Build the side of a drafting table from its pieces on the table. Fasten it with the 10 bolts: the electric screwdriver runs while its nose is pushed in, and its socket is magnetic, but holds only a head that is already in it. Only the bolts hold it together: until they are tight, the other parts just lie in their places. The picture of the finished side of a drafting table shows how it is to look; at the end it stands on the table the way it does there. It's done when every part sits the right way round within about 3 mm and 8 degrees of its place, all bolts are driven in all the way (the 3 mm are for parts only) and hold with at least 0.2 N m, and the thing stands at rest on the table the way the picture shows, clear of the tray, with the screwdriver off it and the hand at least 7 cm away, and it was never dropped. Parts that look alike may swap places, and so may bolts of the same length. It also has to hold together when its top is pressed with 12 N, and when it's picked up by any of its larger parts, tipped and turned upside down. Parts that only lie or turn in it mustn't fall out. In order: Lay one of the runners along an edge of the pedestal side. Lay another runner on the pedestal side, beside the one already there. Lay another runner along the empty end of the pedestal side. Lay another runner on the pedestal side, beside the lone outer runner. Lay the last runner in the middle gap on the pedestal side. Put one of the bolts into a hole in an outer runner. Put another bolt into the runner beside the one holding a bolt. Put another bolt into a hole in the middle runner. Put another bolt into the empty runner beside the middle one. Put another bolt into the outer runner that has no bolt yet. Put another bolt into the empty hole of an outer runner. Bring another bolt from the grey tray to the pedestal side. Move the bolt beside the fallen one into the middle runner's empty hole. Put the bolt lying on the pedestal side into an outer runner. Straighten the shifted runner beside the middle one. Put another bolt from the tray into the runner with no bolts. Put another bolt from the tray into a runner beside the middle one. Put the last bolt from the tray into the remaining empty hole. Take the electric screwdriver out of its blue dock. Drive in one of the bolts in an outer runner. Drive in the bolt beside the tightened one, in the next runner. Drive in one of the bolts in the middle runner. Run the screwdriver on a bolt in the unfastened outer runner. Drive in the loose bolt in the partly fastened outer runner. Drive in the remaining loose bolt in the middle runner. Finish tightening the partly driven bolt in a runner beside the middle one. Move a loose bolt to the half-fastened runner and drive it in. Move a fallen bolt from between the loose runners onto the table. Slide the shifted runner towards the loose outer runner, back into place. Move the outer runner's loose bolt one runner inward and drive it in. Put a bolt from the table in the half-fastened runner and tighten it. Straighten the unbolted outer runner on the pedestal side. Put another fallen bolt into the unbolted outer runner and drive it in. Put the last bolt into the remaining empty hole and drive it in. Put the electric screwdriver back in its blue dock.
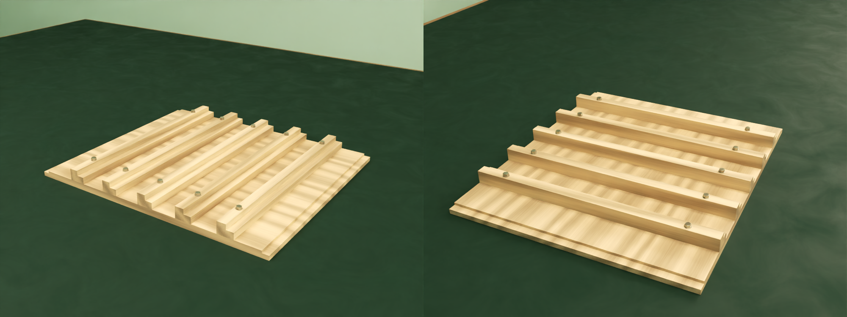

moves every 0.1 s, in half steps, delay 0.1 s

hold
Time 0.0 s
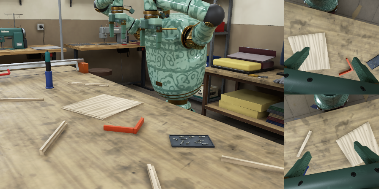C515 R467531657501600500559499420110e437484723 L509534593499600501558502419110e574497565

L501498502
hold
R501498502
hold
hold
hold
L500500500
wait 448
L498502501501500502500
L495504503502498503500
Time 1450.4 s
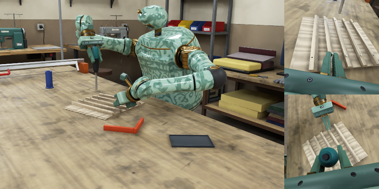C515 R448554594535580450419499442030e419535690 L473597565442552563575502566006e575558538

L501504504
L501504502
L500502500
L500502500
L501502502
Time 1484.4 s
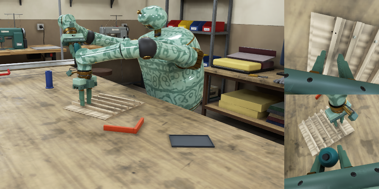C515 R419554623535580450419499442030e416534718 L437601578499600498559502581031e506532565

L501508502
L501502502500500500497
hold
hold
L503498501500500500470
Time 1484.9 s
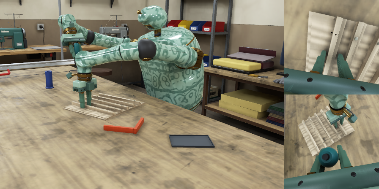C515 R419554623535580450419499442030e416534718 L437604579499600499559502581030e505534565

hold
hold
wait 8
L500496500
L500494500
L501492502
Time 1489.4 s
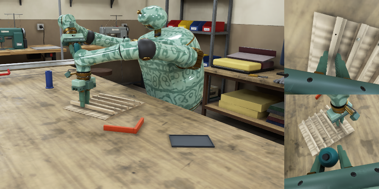C515 R419554623535580450419499442030e416534718 L436602577500600499557501582019e505533565

L501504502
L501504502
L501504502
hold
L502502499
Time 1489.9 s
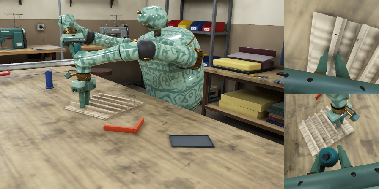C515 R419554623535580450419499442030e416534718 L436603577500600499557501582019e505534565

L503504501
L501504502
L501506502
hold
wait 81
L501506502500500500515
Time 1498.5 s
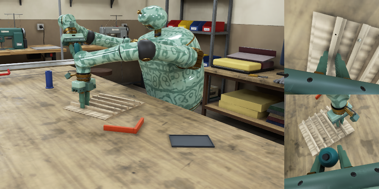C515 R419554624535580450419499442030e416534718 L436604577499600499557501582019e504534565

L501506502500500500504
L501500502498500501495
L503496501
L502492499500500500500
L501482502500498500500
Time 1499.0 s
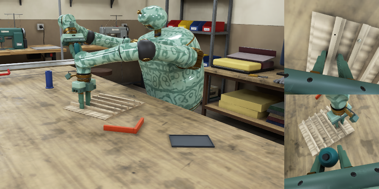C515 R419554624535580450419499442030e416534718 L436604578499600498557502582029e505534565

L502470506500494500500
L506466516500480500500
L512470525500464500505
L515480536500448500500
L516486545500436500500
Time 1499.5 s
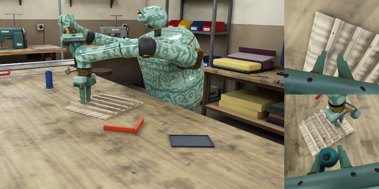C515 R419554624535580450419499442030e416534718 L437598581500600498544502590029e505531566

L516492549500430500500e502484506
L517492551500430500507
L518492553500428500500
L518492553501428502500
L519492550501428502500
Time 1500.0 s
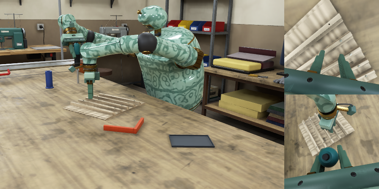C515 R419554624535580450419499442030e416534718 L442595594501600498484502599036e506527567

L519490550500428500500
L517490551502430499500
L517492547502434499500
L515494536500448500500
L510494525500466500500
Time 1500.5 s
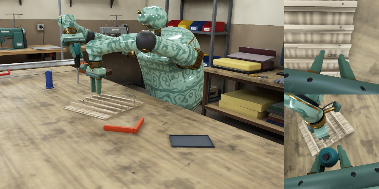C515 R419554624535580450419499442030e416534718 L446594608501600500428501569036e505525569

L507496514500482500500
L503498505
hold
hold
hold
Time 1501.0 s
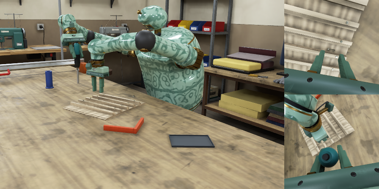C515 R419554623535580450419499442030e416534718 L447593611502600499418502557036e504525570

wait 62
L501504502
L501510502500500500503
L502520499
L502526499500500500497
L500526500
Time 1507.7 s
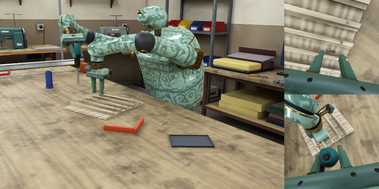C515 R419554624535580450419499442030e416534718 L447596611502600499418502557039e504526569

L500520500
L502516499
L503514501
L501512502
L501510502
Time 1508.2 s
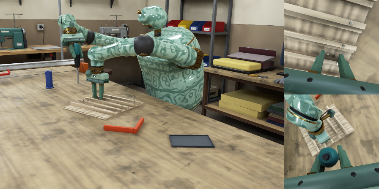C515 R419554623535580450419499442030e416534718 L447602611502600499418502557034e503530569

L501510502
L503510501
L501508502
L500504500
hold
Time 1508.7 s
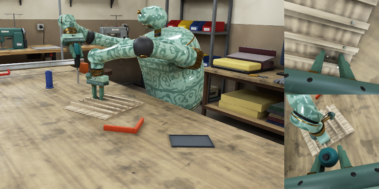C515 R419554623535580450419499442030e416534718 L447604611502600500418502557034e502531569

hold
L503500501500500500496
hold
L501500502500500500496
hold
L501500502500500500496
